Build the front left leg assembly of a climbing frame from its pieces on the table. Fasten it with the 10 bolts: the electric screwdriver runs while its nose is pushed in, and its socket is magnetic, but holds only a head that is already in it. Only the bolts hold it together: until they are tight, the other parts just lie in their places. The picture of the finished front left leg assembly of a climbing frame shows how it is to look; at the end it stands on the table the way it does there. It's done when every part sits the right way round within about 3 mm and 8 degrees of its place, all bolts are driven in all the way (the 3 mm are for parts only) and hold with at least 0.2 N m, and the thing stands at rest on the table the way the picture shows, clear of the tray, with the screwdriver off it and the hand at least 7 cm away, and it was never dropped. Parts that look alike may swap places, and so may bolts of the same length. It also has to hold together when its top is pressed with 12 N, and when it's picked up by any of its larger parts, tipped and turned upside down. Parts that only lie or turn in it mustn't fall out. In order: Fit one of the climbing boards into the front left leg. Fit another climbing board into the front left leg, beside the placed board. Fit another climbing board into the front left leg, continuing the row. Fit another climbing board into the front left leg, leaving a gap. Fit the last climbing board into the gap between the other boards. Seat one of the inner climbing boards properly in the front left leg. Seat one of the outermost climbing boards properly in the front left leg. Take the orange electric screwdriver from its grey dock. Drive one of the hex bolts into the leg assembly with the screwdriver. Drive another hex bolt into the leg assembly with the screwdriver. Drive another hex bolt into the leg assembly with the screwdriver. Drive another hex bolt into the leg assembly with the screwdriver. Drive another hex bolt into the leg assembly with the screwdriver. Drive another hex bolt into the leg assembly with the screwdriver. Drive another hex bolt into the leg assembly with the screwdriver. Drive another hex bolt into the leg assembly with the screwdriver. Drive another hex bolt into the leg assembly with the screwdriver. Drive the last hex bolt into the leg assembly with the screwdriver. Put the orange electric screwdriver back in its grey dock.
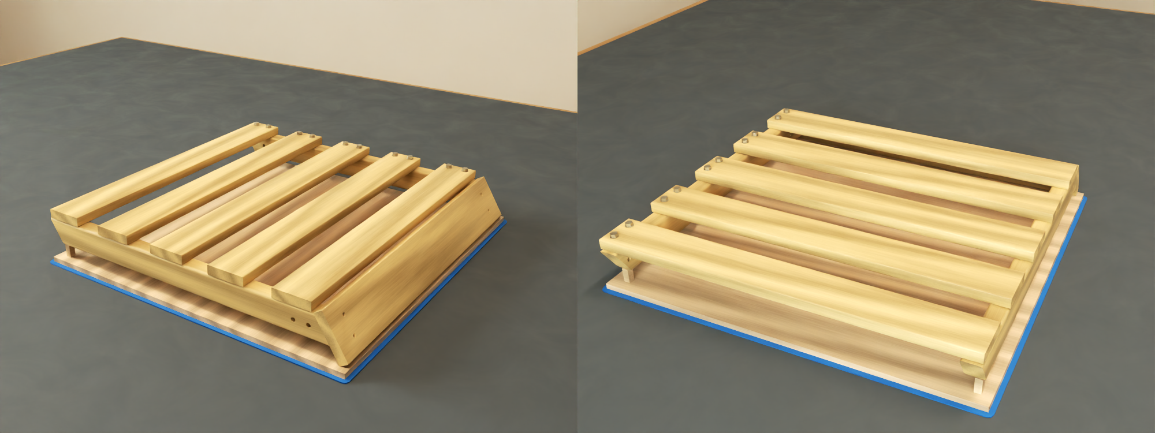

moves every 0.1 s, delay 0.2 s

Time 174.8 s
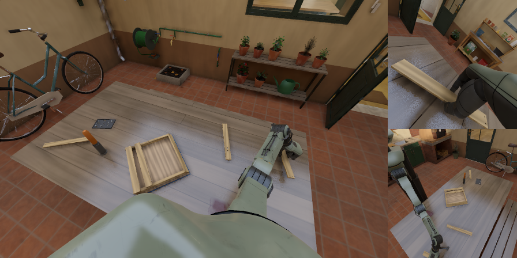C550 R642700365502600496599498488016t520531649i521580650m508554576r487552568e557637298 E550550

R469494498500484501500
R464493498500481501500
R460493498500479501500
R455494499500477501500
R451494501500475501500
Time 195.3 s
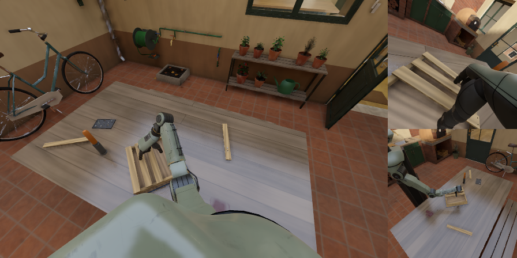C550 R437691360498600499409498460075t520493649i520623649m508552589r487548580e492648297 E550550

hold
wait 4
R500500500500501500500t500506501i499498500
R503499501500503500500t500510501i499495501
R508499503500507501500t500512501i500493501
R517498506500514501500t500511500i500494499
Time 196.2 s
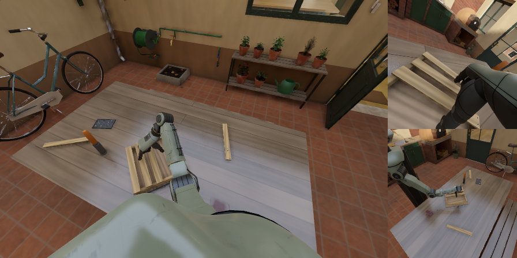C550 R437691360498600499408498461077t519490648i520621650m508552589r487548580e493649296 E550550

R525497509500520502500t500511500i500495499
R532496511500525502500t500511500
R536497512499529502500t500510497i500495499
R538498512499531502500t501510490i500493500
R538499512500531502500t502511483i500491495
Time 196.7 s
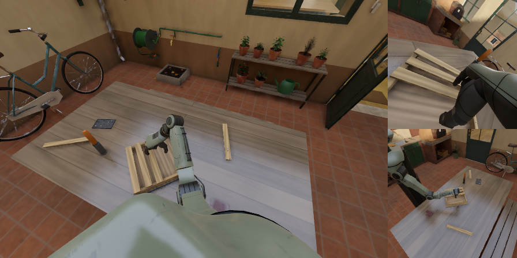C550 R447689364496600500401496489055t519507649i519610650m508552589r487548580e500654290 E550550

R538500512500531502500t502508484i500490490
R539500511500531502500i501490485
R539500511500531502500t500503496i502491485
R539501511500531502500t500504498i500501503
R538502512500531501500t500506498i499500506m500500497r500500497
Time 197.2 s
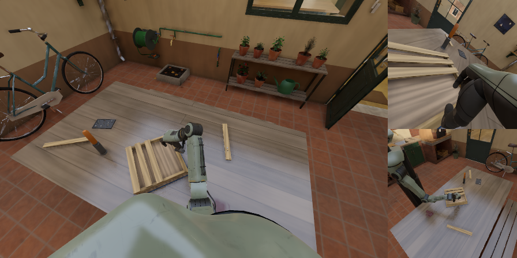C550 R471689372491600503415491553031t522522630i520593637m508552589r487548580e510662275 E550550

R538503513500531501500m500500496r500500496
R537503512500531502500i500497500
R537503511500531502500m500500496r500500496
R537504510500531501500m500500496
R538504510500532501500m500500496r500500497
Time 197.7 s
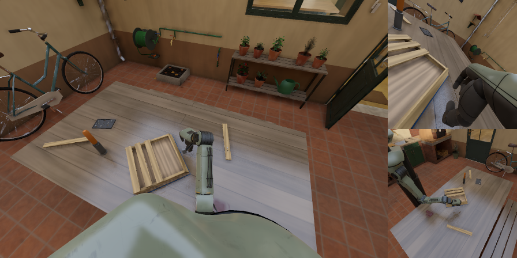C550 R492690379490599508460489591024t522528628i520591641m508552585r487548576e513665266 E550550

R538504511500532501500m500500496r500501497
R536504512499531501500r500501497
R535506512499531501500m500501497
R535507512500531501500r500501498
R535508512500531501500r500502499
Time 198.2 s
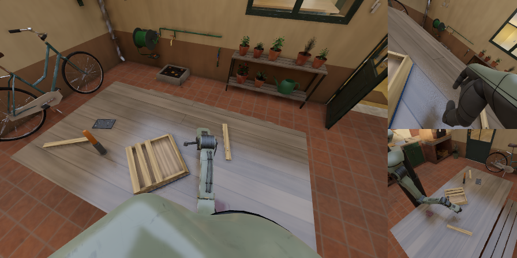C550 R514691385492599512519490598024t522529628i520591641m508552579r487549571e513665265 E550550

R535507512499532501500
R535508513499532501500
R536509514499531500500
R536509513499531501500
R535509512499532501500
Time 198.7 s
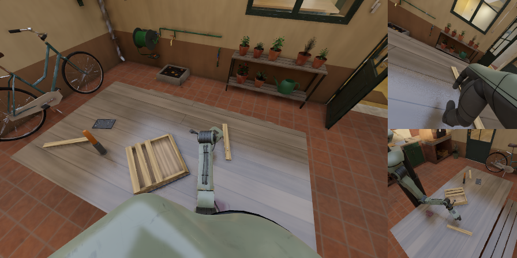C550 R532695391495599515567492574024t522529628i520591641m508553578r487551569e513663273 E550550

R535510512499532501500
R535511513499531501500
R532511512498528501500
R527509510498524501500
R519507507499517501500
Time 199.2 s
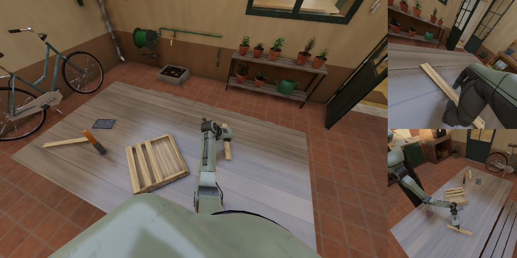C550 R552701397501599516597495523024t522529628i520591641m508553578r487551569e516654291 E550550

R512504504500511500500
R505502502
R501500501500501500500
hold
hold
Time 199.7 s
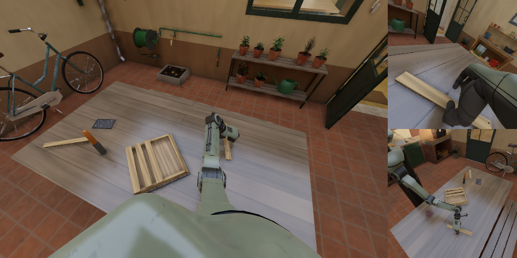C550 R562704401504599514600497495024t522529628i520591641m508553578r487551569e519645304 E550550

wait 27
R500501499t501504499i501493498m500500501r500499501
R499503498t501510497i502485496r500499500
R498506497t501511497i502484496m500500499r500500499
R497509495i501491497
R497512496t499489503i499511499m500500501r500500501
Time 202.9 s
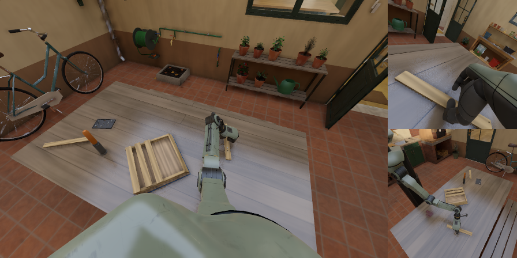C550 R561705400503599514600497495013t523535626i522581638m508553578r487551570e519645304 E550550

R498513498t499493504i500505494m500500509r500498508
R499512499t499492503i500506494
R499509500t500494501i500504495m500500507r500499507
R500505500t500492502i499507499m500500505r500499504
R500505500t500491502
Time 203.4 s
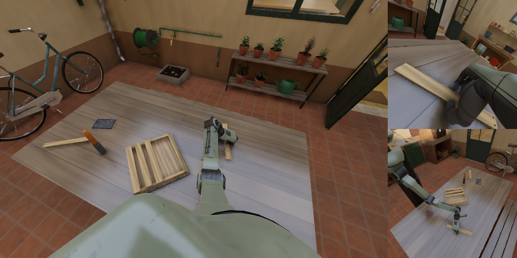C550 R560711399504599514600497495017t522531628i523582631m508553586r487549576e518646303 E550550

R499505500t501492502
Rt501496502i500499500r500500501
Rt500499500i501495500
hold
Ri501495500
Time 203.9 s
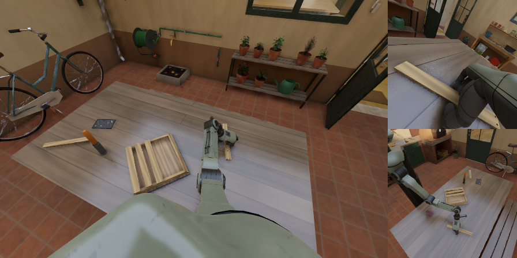C550 R560713399503599514600497495028t522522629i522587631m508553589r487548580e518646303 E550550

Rt500501500i500495500
Ri500495500
Ri500495500
Ri500499500
Rt500505499i501496498m500500499r500500498
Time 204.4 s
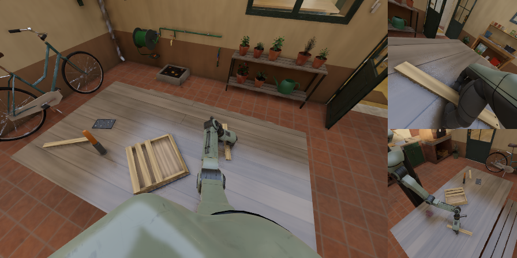C550 R560713399504599514600497495024t522523629i523579631m508553589r487548580e518646303 E550550

Rt501512497i502490495m500500496r500500496
Rt502518495i503484492
Rt501516495m500500496r500500496
Rt502517494i503483492m500500496r500500497
Rm500500496r500500497
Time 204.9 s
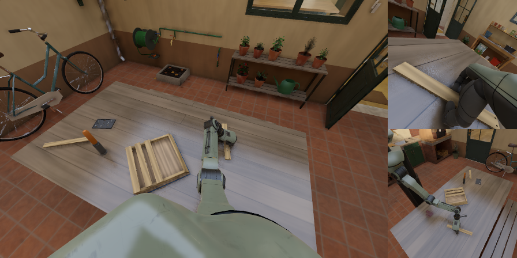C550 R560713399504599514600497495018t522528629i524577630m508553586r487548576e518646303 E550550

Ri503482491m500500496r500500497
Ri503481491m500500496r500501497
Ri503482491r500501497
Rm500500497r500501497
Ri504481491m500501497
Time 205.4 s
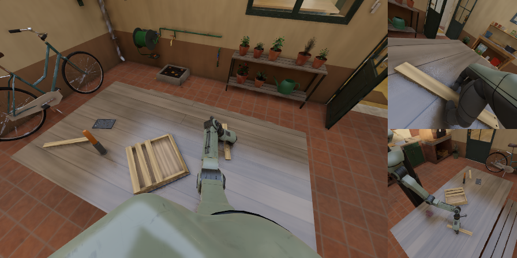C550 R560712399503599514600497495016t522530630i523578631m508553579r487549571e518646303 E550550

Rr500501498
Rt501515493r500502499
R501501500i502481490
R501500500r499501499
R501498500
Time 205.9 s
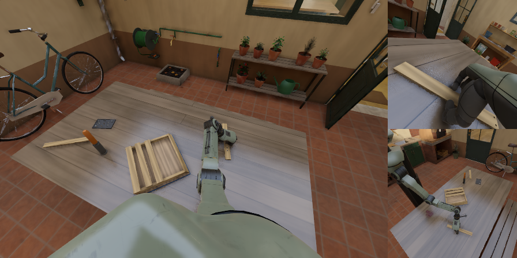C550 R560712399503599514600497495017t523530630i525578631m508554576r487551568e518646303 E550550

R500493499
R500488499
R500486499
R500487500
R500489500
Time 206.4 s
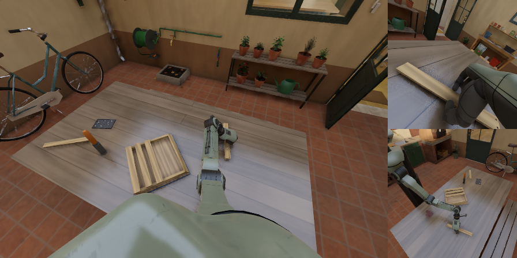C550 R560708398504599514600497495017t523530630i523578631m508554576r486551567e518647302 E550550

R500493500
hold
hold
hold
hold
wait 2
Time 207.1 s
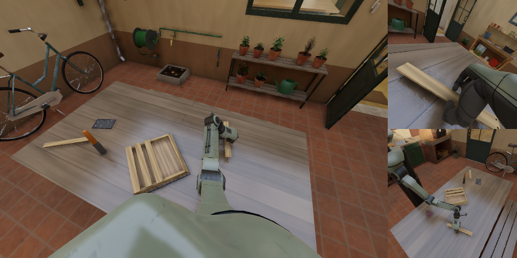C550 R560705398504599514600497495017t523530630i523578631m508554576r486551567e518647302 E550550

hold
hold
Rt500515492
hold
hold
hold
hold
hold
hold
hold
Rt499515492
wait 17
R500498500
R500493500
R501485501
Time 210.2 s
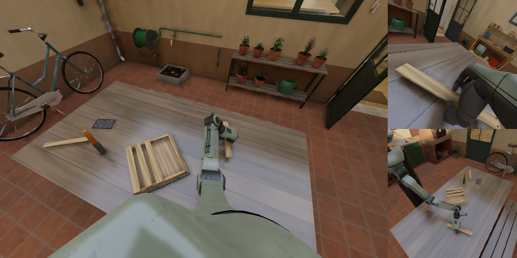C550 R560705398504599514600497495017t522530630i523578631m508554576r486551567e518647302 E550550

R501473501
R500462500
R500454498
R500451498
R500453499499500500500
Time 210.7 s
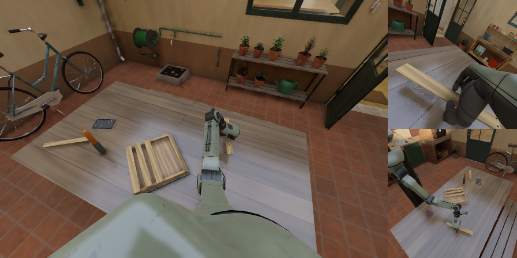C550 R560693398503599514600497494017t522530630i523578631m508554576r486551567e518646302 E550550

R500460500
R500473501
R501485501
R501493500
hold
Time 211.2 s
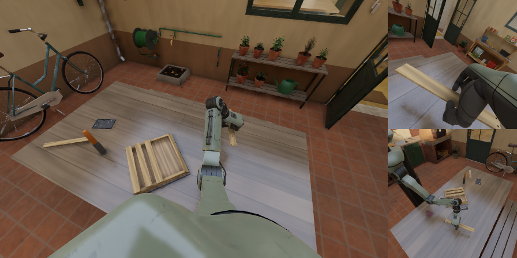C550 R560671398503599514600497495017t522530630i523578631m508554576r486551567e518643307 E550550

hold
hold
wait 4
R501500500 B499500497
R504500499 B497500492
R509499496500501500500t499515491 B494500485
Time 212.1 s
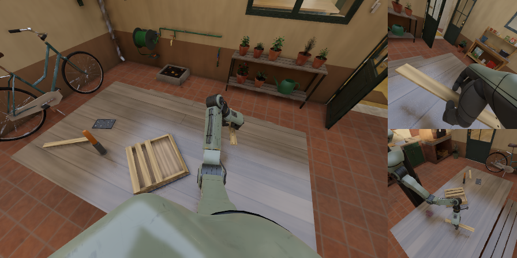C550 R560670398503599514600497494017t522530630i523578631m508554576r486551567e519643307 E550550

R514499493500502500500 B491500479
R516499492500503500500t499515492 B489500472
R516499492500503500500i504481491 B486500466
R517500493500503500500 B484501460
R515500493500503500500i504481490 B482501455
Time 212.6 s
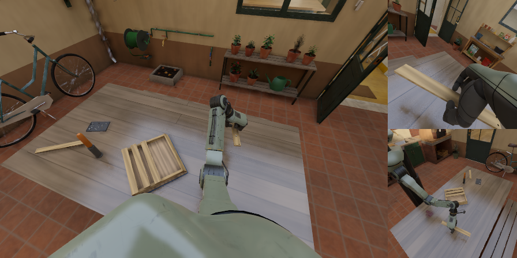C550 R567670395504599513600497491017t521530630i523578631m508554576r486551567e522643305 E550550

R515499493501503500500 B480501451
R512499494 B478501447
R511499494500502499500 B476501443
R511499494 B475501439
R510499495500502500500t502514492 B474502436
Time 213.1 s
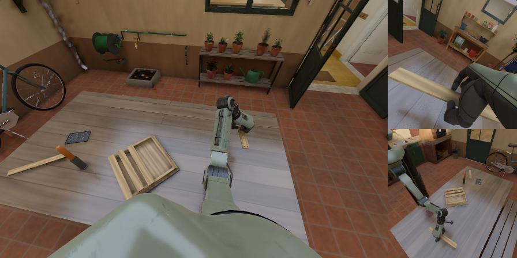C550 R574670392504599514599498487016t520531630i525578632m508554576r486551567e525644303 E550550

R509499495 B473502434
R506500496500501500500 B473502435
R502500498 B472502433
R502500499500501500500 B472502433
R502499499 B472502434
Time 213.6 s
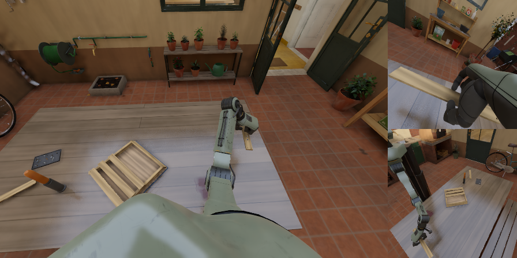C550 R579670390505599513599497484016t521531630i525578632m508554576r486551567e527644302 E550550

R500499500t502514493 B473502434
R498500501 B474502436
R496500502 B475502439
R494500503500499500500 B476502442
R493499504500498500500 B477501446
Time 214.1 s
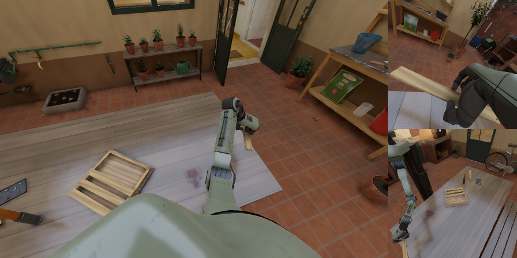C550 R579670389505599513599498483016t521531630i525578632m508554576r486551567e527644304 E550550

R492499505 B479501450
R490500505500498499500 B481501453
R490500505 B483501457
R489500505500498500500 B485501464
R487500506500498500500 B488501470
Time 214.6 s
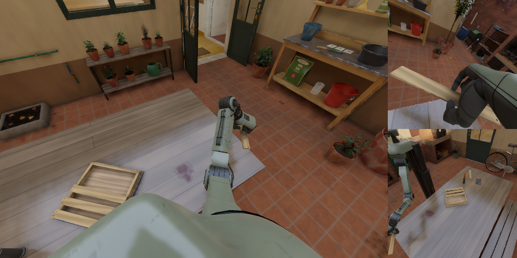C550 R575670392505599513599497486016t522531630i525578632m508554576r486551567e525644304 E550550

R484500507500497500500 B490501476
R484500508500497500500 B493501482
R484500508500497500500t502514493 B496501488
R484500507500497500500
R485500506
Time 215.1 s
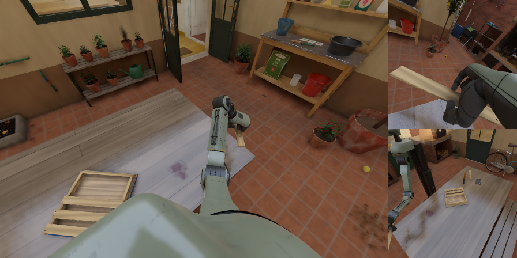C550 R567670395504599514600497491016t522531630i525578632m508554576r486551567e521643306 E550550

R488500505500498501500
R492500503
R496500501
hold
hold
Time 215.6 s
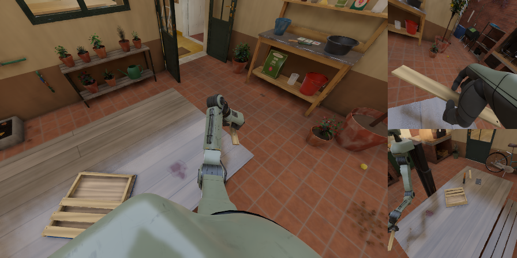C550 R561670398503599514600497494016t523531630i525578632m508554576r486551567e519643307 E550550

R500500500
hold
R499499500
R500500500 B500500500
hold
Rt502514493
hold
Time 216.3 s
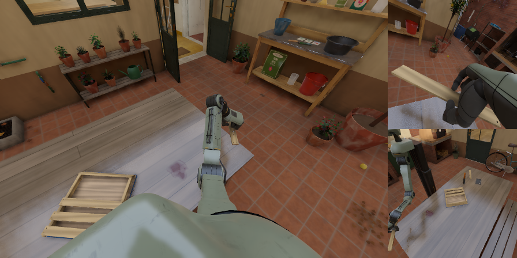C550 R560670398503599514600498494016t523531630i525578632m508554576r486551567e519643307 E550550

B499500500
B495500500
B489500500
B483500501
R497498499 B478500502
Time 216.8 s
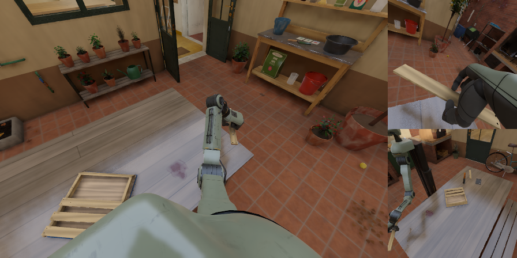C550 R560670398503599514600498494016t524530630i525578632m508554576r486551567e518643306 E550550

R496498500 B473500503
B468500504
B463499503
R499499499 B459499503
R500499498 B455499501
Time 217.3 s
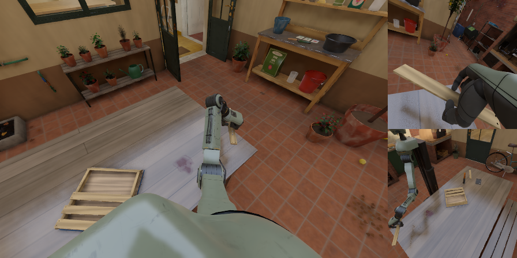C550 R559670398503599514600498494016t524530630i525578632m508554576r486551567e519642308 E550550

R502499498 B451499499
R503499498 B447499498
R503499498 B444499497
R502499498 B442500497
R502500499 B439500496
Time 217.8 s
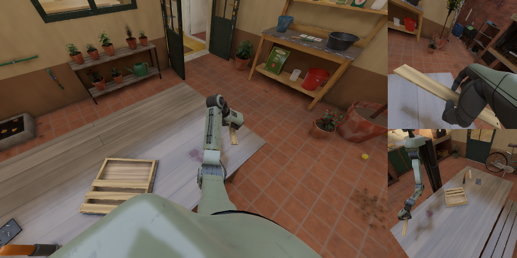C550 R560670398503599514600498494016t524530630i525578632m508554576r486551567e521643308 E550550

R502500499500501500500 B437500497
B436500497
B436500497
B435500497
B435500496
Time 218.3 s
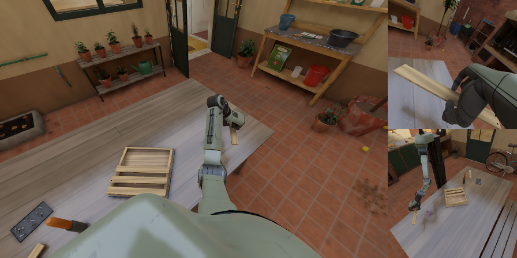C550 R561670398503599514600498493016t524530630i525578632m508554576r486551567e522643309 E550550

B435500496
B436500496
B438500497
B440500497
B442500497
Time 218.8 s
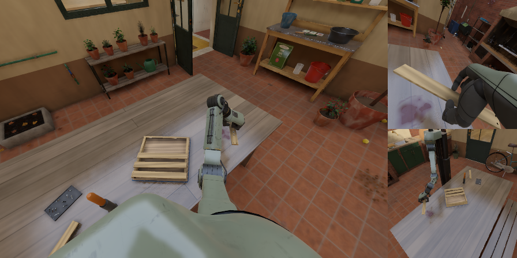C550 R561670398503599514600498493016t524530630i525578632m508554576r486551567e522643309 E550550

Ri502480489 B445500497
B448500497
R500500501 B451500497
B455500497
R500500501 B460500498
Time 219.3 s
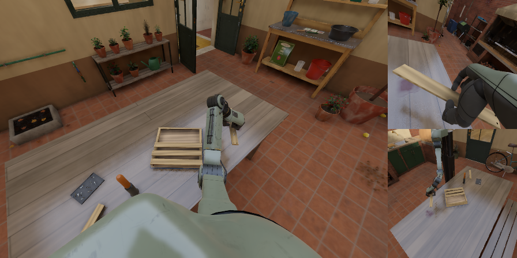C550 R561670398503599514600498493016t524530630i526578632m508554576r486551567e521643308 E550550

B464500498
R500500501 B469500499
R499500500500499500500 B474500499
B479500499
R500501501 B484500499
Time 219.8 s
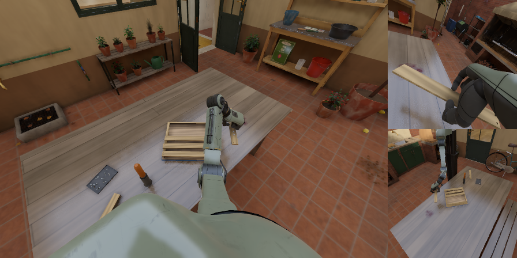C550 R561670398503599514600497494016t524530630i526578632m508554576r486551567e519643307 E550550

B489500499
hold
R499500501 B499500503
R494500503500499500500 B500500511
R486500505500498500500 B500500521
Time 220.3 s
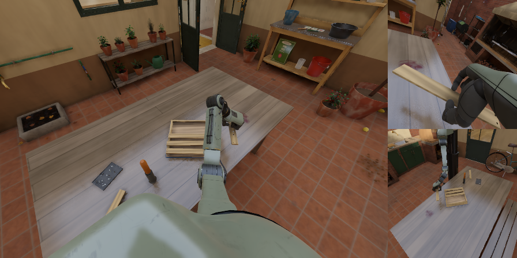C550 R560670398503599514600497494016t524530630i526578632m508554576r486551567e519643307 E550550

R478499507500497500500 B501500531
R474499508500496500500 B500500540
R476500508500496500500 B500500547
R478500506500496500500 B500500553
R481499505500497500500 B500500558
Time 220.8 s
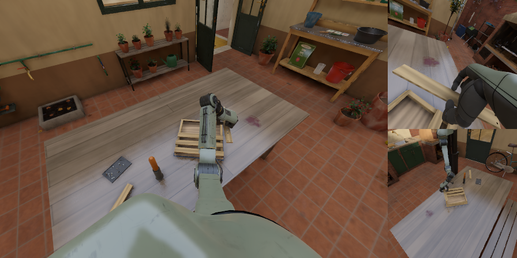C550 R551670401502599514600498500016t524530630i526578632m508554576r486551567e517642307 E550550

R484499504500497500500 B500500562
R488499503 B500500563
R492500502500499500500 B500500563
B500500562
R501499499 B500500559
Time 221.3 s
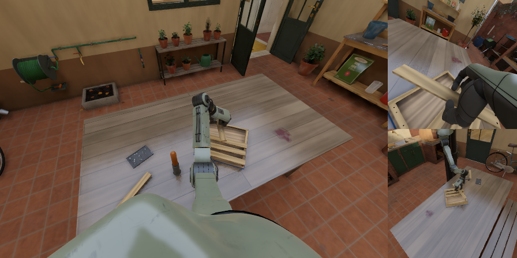C550 R542670404502599514600497504016t524530630i526578632m508554576r486551567e513642308 E550550

R505499498 B500500554
R510500497501501501500 B500500548
R514500496501502501500 B500500541
R518500495500503500500 B500500532
R522500494500504500500 B500500523
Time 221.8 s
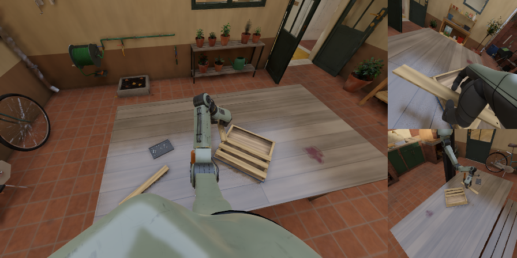C550 R544670403502599514600498504016t524530630i526578632m508554576r486551567e513642308 E550550

R524499493500504500500 B500500513
R525499491500504500500
R524500491500504500500
R518500493500503500500
R509500497
